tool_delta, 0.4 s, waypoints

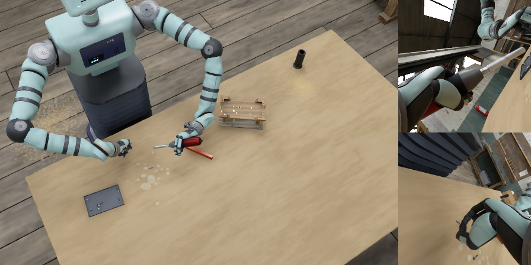R -309 1450 775, 16 99 -6, 51 -3 86, 0, tips 15 34 90, 16 45 91, 5 38 53. L -87 1371 732, -31 48 -82, 48 83 30, 0, tips 12 -35 102, 17 -40 103, 4 -35 101. Base. Camera 1492, 0 86 52, 100 0 0

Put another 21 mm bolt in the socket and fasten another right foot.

R495555501495494466500t501505498i501495498m500500500 L500500500t502480491i498522486m501503498 B500500500
